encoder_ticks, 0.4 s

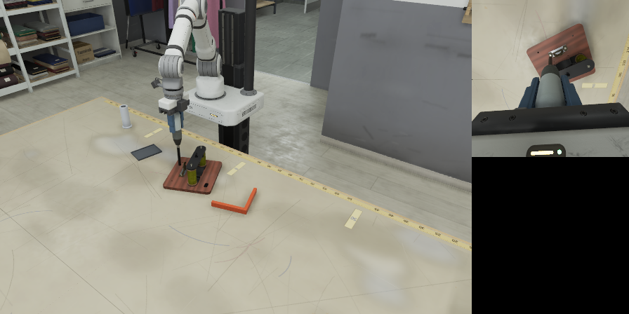R joints -28 32 83 -1 64 -66, 586 283 233, 1 -1 -100, -100 -8 -1, 34. Torso joints 455. Base. Camera 1359 1109 844, -67 -49 -55, -59 81 0
1724,2418,2994,2040,2782,1303,34,455,0,0,2048

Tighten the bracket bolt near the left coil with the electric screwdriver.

1723,2437,3021,2039,2735,1304,0,455,0,0,2048
